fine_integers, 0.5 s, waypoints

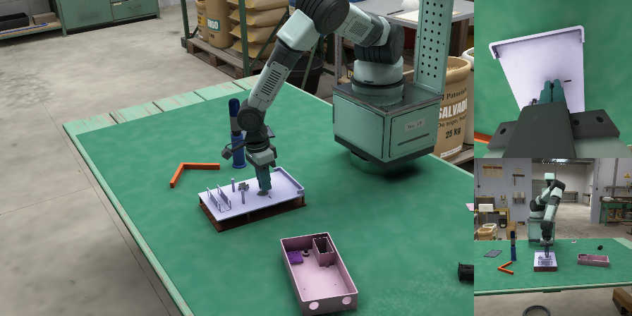R 431 9 63, -11 3 -99, 7 100 2, 6. Camera 1069 1182 854, -38 -80 -46, -88 46 -8
43068,938,6320,-1100,-30330,-338,608

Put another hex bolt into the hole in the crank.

43073,939,6043,-1106,-30332,-333,9
